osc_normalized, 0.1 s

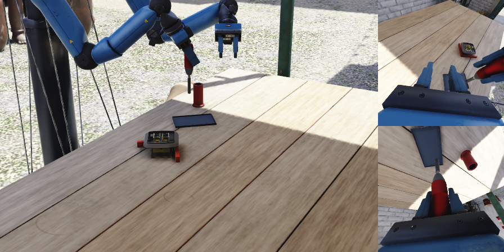R 555 49 223, 36 34 -87, -70 71 -1, 38. L 648 130 240, 40 -72 -56, -87 -49 1, 40. Base. Camera 1514 -1475 740, -50 77 -39, 84 54 -2

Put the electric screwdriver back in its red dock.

[-0.053, 0.141, 0.007, -0.002, 0.000, 0.067, 0.40, 0.000, 0.000, 0.000, 0.000, 0.000, 0.000, 0.15, 0.000, 0.000, 0.000]
